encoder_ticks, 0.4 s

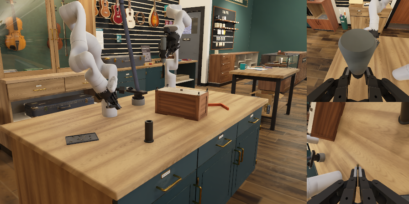R joints -73 43 -31 100 -6 75 75, 323 -503 147, -6 65 -75, 46 -65 -60, 2. L joints 51 20 8 84 -48 43 -115, 409 -222 402, 11 -75 -65, -99 -13 -1, 30. Camera 1226 -1304 464, -62 75 -24, 77 64 1
1218,2534,1700,3181,1981,2896,2907,2,2624,2276,2139,3009,1504,2538,736,30

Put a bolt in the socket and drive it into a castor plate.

1209,2589,1620,3175,1941,2935,3024,0,2623,2275,2139,3009,1504,2539,736,0
